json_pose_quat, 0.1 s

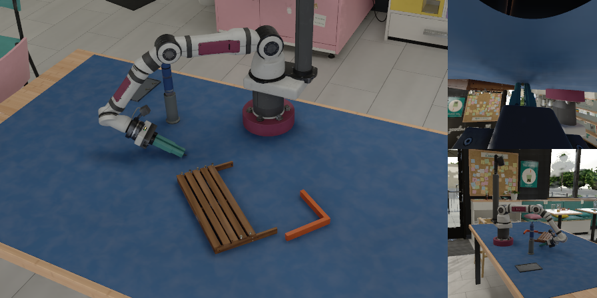R 273 -175 14, -23 85 -47, -97 -26 0, 6. Camera 1446 665 1130, -68 -40 -61, -46 88 -6
{"arm": {"position": [0.273, -0.175, 0.014], "rotation": [0.312, -0.679, 0.522, 0.411], "gripper": 0.006}}

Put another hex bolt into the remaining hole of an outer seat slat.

{"arm": {"position": [0.273, -0.174, 0.027], "rotation": [0.311, -0.680, 0.523, 0.409], "gripper": 0.000}}
